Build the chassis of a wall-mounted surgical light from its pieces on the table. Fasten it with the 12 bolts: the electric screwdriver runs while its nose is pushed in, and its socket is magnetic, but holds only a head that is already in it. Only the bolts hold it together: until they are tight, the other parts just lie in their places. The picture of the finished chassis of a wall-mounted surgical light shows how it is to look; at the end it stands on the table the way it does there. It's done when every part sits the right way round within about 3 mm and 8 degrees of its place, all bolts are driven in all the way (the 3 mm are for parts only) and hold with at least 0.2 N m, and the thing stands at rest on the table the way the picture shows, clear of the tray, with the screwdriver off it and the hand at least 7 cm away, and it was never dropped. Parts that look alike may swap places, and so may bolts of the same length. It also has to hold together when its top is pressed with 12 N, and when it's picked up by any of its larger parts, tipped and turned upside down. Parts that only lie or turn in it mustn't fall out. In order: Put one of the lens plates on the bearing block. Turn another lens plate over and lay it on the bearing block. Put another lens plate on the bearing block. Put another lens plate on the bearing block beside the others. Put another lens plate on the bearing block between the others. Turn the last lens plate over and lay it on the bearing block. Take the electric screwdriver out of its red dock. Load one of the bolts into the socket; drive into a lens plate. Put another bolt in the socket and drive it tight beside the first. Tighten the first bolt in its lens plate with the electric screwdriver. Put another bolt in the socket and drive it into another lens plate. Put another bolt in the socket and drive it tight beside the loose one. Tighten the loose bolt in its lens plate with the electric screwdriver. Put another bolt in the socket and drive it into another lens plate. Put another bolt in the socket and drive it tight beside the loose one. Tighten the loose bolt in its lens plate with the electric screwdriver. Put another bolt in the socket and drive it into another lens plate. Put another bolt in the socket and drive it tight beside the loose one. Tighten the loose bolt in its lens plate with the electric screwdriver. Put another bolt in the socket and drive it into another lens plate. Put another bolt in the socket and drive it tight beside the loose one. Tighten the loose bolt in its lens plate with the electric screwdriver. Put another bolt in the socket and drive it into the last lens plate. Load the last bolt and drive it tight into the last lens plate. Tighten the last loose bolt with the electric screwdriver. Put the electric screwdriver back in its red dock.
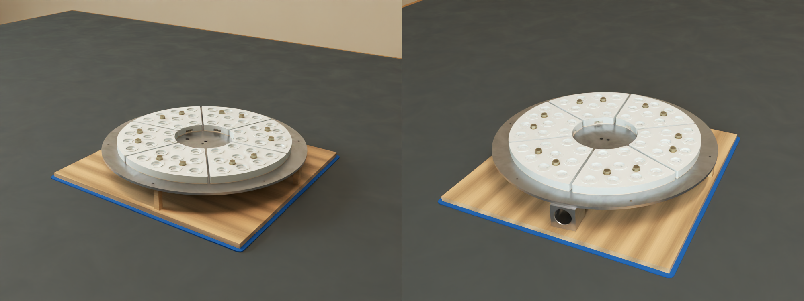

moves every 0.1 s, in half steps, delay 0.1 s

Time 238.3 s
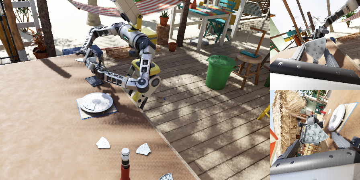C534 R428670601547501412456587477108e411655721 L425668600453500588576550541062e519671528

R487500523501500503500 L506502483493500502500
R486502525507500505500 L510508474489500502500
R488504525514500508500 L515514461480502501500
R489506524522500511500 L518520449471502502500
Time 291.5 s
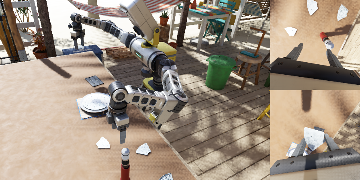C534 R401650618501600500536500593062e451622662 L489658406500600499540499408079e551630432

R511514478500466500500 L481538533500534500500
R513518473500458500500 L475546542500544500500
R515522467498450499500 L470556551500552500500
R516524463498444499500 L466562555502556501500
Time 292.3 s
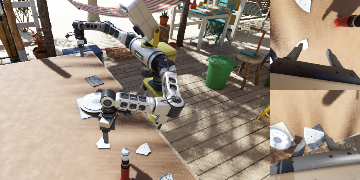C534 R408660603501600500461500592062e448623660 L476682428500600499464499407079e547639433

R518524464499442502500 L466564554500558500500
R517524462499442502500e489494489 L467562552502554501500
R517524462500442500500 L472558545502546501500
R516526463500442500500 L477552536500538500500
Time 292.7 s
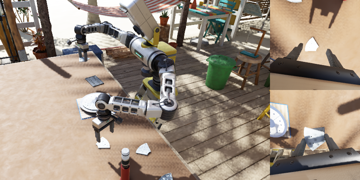C534 R412665595500600500425500566062e446622657 L469696439500600500430500429079e541643434

R516526463498442499500 L483544528500530500500
R516524463498440499500 L488532521500522500500
R519524462500440500500 L491522512500512500500
R519524462500442500500 L496514505500506500500
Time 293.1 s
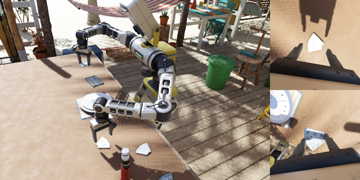C534 R416671586500600500403500525062e442624653 L466703444500600500418500442079e538647436

R517524462500442500500e483496476
R516524463500442500500 L500502500e501502498
R516522463500442500500
R519524462498442499500
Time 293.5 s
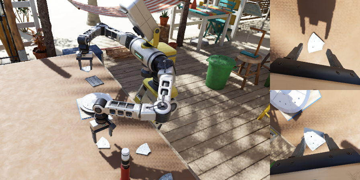C534 R420676578500600501402500481062e438623648 L466704444500600500418500443079e538647436

R516528463498442499500
R516526463500442500500
R517524462500442500500
R517524462500442500500
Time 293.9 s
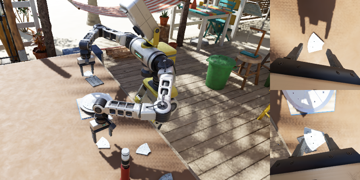C534 R424682570500600500420501440062e434625641 L466704444500600500418500443079e538647436

R517524462500442500500
R519526462500440500500
R518526464498440499500
R518524464498442499500
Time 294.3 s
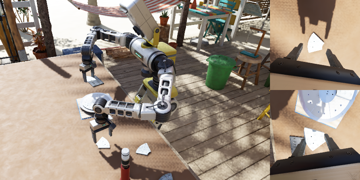C534 R428688561500600501455501411062e430627633 L466704444500600500418500443079e538647436

R517524462499442502500
R517524462499442502500e486504458
R516524463500442500500
R516526463500442500500
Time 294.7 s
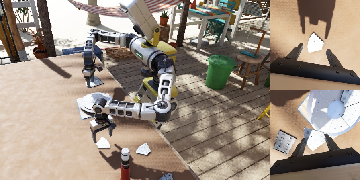C534 R432693553500600500498500400062e427628624 L466704444500600500418500443079e538646436

R516526465500446500500
R514524469500450500500
R512526475500458500500
R511526478500466500500
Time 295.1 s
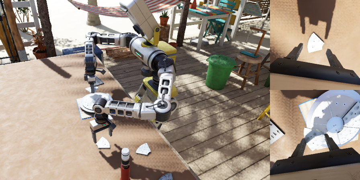C534 R435699546500600501536501407062e426632616 L466704444500600500418500443079e538646436

R508520484500476500500
R506516490498484499500
R502514494498490499500
R501510498
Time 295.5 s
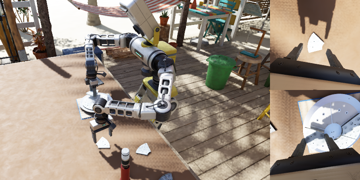C534 R436703544500600500549500413062e425634614 L466704444500600500418500443079e538646436

R500504500
hold
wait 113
R500502500 L500502500
R498504499 L499508502
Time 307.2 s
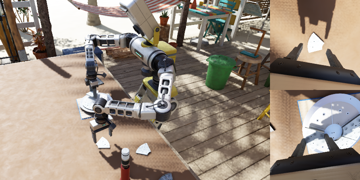C534 R436704544500600500549500413062e426634613 L466704444500600500418500443079e538646436

R499506497501502503500 L497516501
R501508498 L496526500
R501510496500502500500 L496532499500502500500
R501512496 L498534499
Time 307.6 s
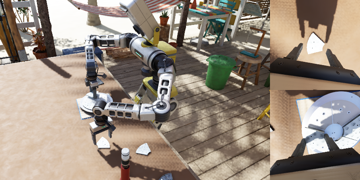C534 R436706543499600500547501412062e425635612 L465710444500600500417500444079e537648436

R501510496500502500500 L498530499
R501506496 L500524500
R501504496 L500516500
R501504498
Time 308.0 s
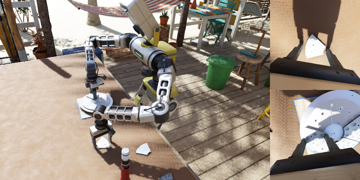C534 R436707542499600500547501412062e425636611 L465715444500600500417500444079e536650437

R500504500 L497504501500500500460
R500504500 L500502500500500500460
R500504500 L500500500500500500460
L500500500500500500490
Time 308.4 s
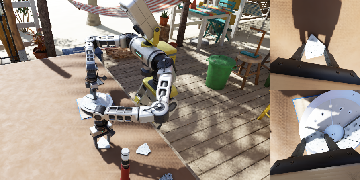C534 R436708542499600500547501412062e426636611 L465715444500600500417500444062e536650437

L500500500500500500490
L500500500500500500490
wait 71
R500502500500500500515 L500498500
L500494500
R500500500 L500490500
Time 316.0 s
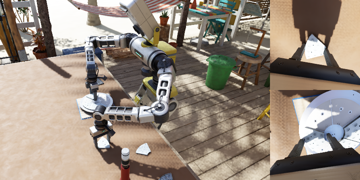C534 R436708542499600500547501412077e426636611 L465715444500600500417500444062e536650437

R500496500 L500486506500502500500
R499490502 L500482517500504500500
R496486509 L497478529500506500500
R492484516 L497478542500510500500
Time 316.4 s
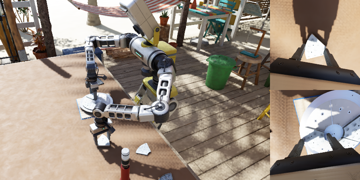C534 R436707543499600500547501412077e426635612 L465711448500600500416500446062e536649437

R485480528 L497480559500512500500
R480478541 L495482573500514500500
R474478556 L495484584500518500500
R468480565 L494488592501520498500
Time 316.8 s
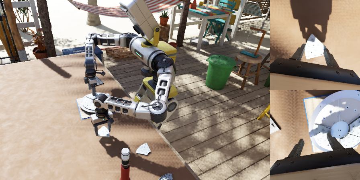C534 R432702552499600500547501412077e427632622 L464707463500600499410500456062e532650438

R465484568 L496488595503520499500
R466488566 L496488595502520501500
R471490558 L495488597500520500500
R478492545 L493490596500520500500
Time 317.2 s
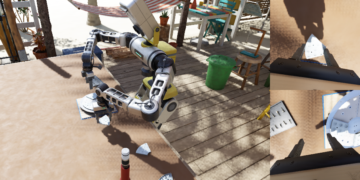C534 R425699566499600500547500412077e432631637 L463704484500600500404500470062e521652442

R483496532 L493490596500520500500
R489498522 L495488597500520500500
L495488597500520500500
L494490594502520501500
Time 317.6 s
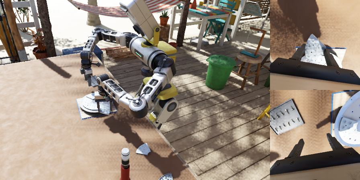C534 R422698571499600500547501412077e434630641 L461702506500600499401500486062e508654451

R500500500 L495494586503518499500
L496496578501516498500
L496500565500512500500
L496504550502510501500
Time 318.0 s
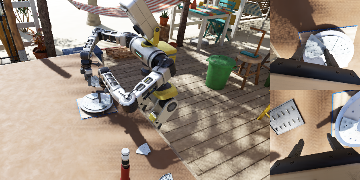C534 R422698571499600500547501412077e434630641 L460701523500600500400500498062e497655462

L497508535502508501500
L498508523500506500500
L500508511
L501508503
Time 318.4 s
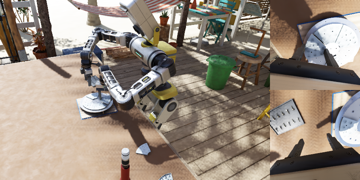C534 R422698571499600500547501412077e434630641 L460703528501600500400501502062e495656466

L500506500
hold
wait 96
L500502500
L499504502497500501500
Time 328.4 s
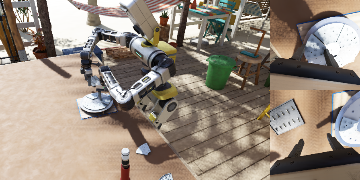C534 R422698571499600500547501412077e434630641 L460703528500600500400500502062e495657466

L499508502
L499510502
L497510501
L497508501
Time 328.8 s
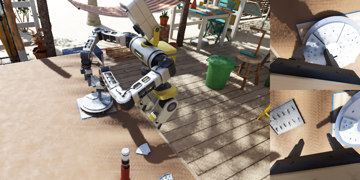C534 R422698571499600500547501412077e434630641 L460705529500600499400500502062e495657467

L497508501497498501500
L497506501
L498504499500500500500
L498504499
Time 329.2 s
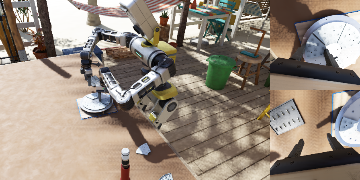C534 R422698571499600500547501412077e434630641 L459707529500600498400500501062e494658467

L498504499
hold
L500502500
L500504500
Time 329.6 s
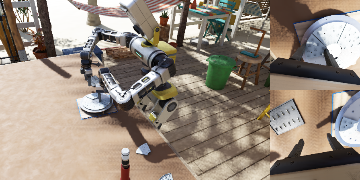C534 R422698571499600500547501412077e434630641 L459707529500600498400500502062e495658467

hold
hold
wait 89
L500502500500500500516
hold
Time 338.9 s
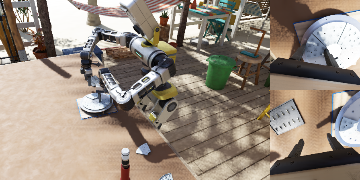C534 R422698571499600500547501412077e434630641 L459708529500600499400500502062e495658467

hold
hold
L500498500
L500494500
L500490500
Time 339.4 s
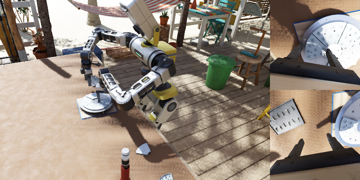C534 R422698571499600500547501412077e434630641 L459708529500600499400500502078e495658467

L505488493500502500500
L512486485500504500505
L519486473500506500500
L526486461500508500497
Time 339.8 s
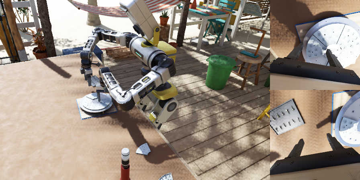C534 R422698571499600500547501412077e434630641 L461705527500600499400500504083e496656464

L535486449500510500500
L543488439500514500500
L549494429501516498500
L554500422499516497500
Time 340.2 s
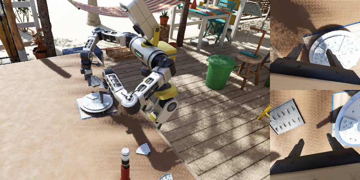C534 R422698571499600500547501412077e434630641 L469702515499600499401499513080e508653451

L554502420499518497500
L554500420501518498500
L554498420500516500500
L556500421500516500500
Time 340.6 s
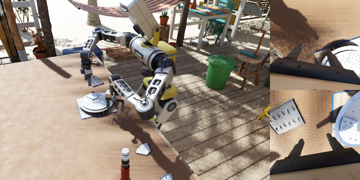C534 R422698571499600500547501412077e434630641 L481702497500600499403500526080e528649439

L557500419501518498500
L558500417501518498500
L557500419500518500500
L555498418500518500500
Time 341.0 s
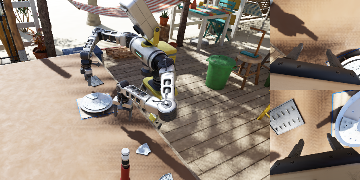C534 R422698571499600500547501412077e434630641 L494702479500600500408500539080e553641434

L555498418499518497500
L555500418499518497500
L555500418500518500500
L555500418500516500500
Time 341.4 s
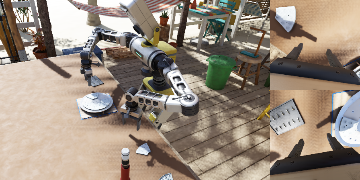C534 R422698571499600500547501412077e434630641 L506702461500600500414501551080e575632437

L556502423500516500500
L551504428500516500500
L544506436500514500500
L535508447501512498500
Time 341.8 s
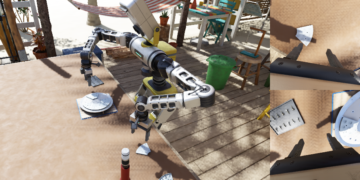C534 R422698571499600500547501412077e434630641 L518702444500600500421500561080e588625443

L525510463499508497500
L516510474498506499500
L508508486
L505506493
